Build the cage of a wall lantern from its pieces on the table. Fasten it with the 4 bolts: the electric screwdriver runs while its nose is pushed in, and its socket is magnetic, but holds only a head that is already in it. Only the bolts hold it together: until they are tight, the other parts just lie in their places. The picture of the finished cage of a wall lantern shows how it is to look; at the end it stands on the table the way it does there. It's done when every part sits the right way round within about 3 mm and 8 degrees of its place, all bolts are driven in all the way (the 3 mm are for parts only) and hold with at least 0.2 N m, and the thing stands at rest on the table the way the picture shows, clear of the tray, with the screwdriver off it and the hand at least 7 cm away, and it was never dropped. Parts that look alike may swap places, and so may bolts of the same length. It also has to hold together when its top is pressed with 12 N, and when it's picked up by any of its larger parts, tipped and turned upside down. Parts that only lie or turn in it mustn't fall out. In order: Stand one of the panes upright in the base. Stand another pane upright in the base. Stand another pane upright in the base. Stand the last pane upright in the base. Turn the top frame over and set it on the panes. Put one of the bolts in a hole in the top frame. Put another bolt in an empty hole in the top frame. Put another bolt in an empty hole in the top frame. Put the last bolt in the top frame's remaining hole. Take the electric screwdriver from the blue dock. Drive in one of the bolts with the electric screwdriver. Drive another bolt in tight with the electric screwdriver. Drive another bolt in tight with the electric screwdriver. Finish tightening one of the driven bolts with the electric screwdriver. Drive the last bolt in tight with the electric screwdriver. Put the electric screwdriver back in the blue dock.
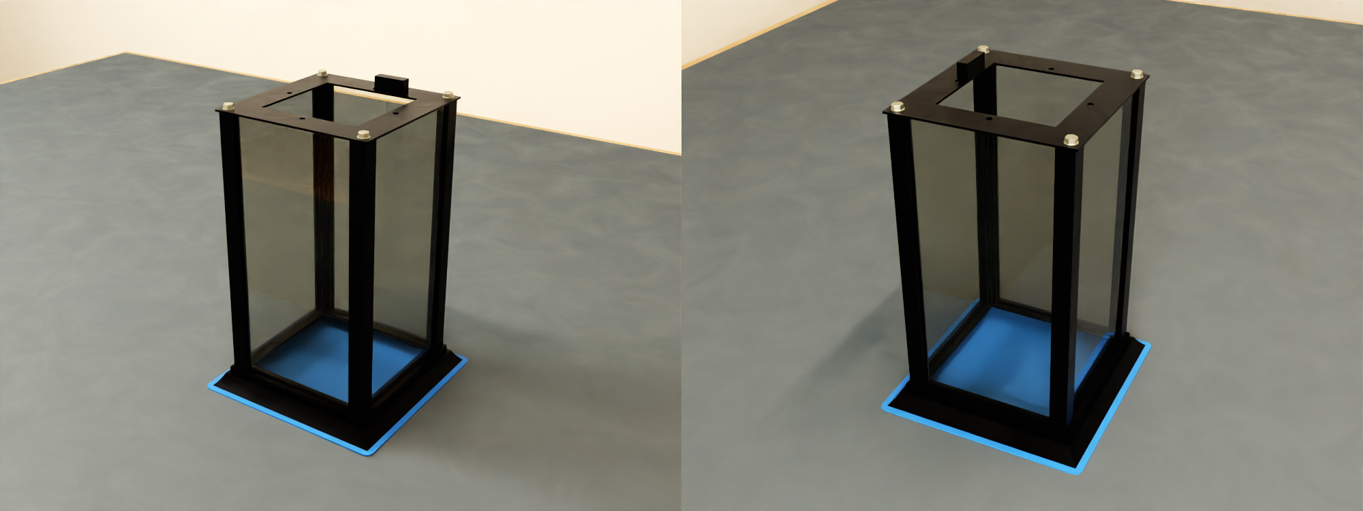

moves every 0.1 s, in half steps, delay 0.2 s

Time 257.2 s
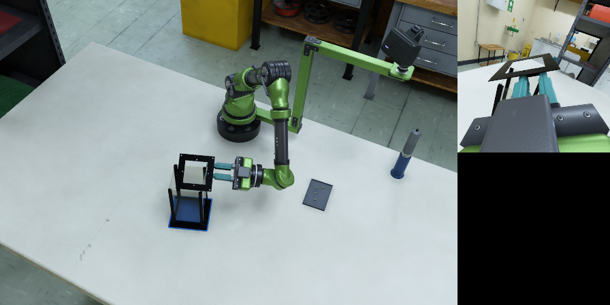C550 R486775466401488504509450586019e536723517

R494478495564500494500
R492480494564500494500
R491484495564500494500
R492490498564500494500
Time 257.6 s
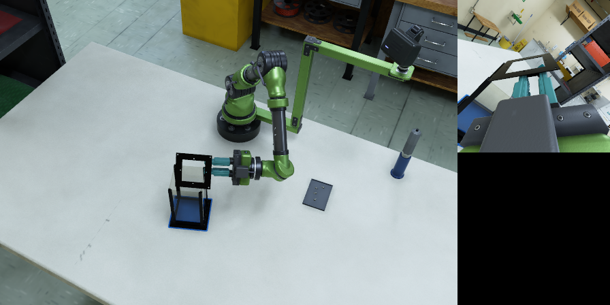C550 R485769465400493498505415552019e533718522

R495494497564500494500
R493496496564500494500
R493498496564500494500
R493500496564500494500
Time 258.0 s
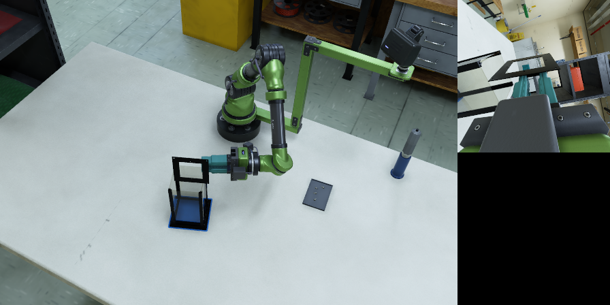C550 R483766464400500496500400500019e532716525

R496506495564500494500
R495512497564500494500
R493514496564500494500
R493516496564500494500
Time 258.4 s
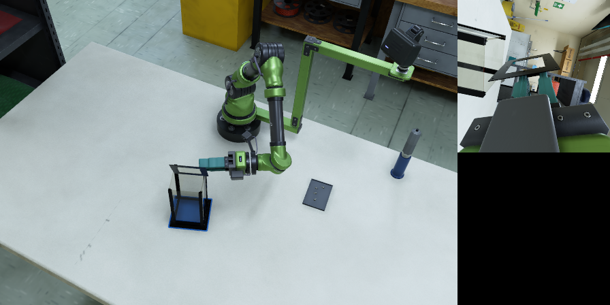C550 R481766464400506498496409459019e531715526

R492518498564500493500e494508486
R492522498564500493500
R494526499564500494500
R496528500564500494500
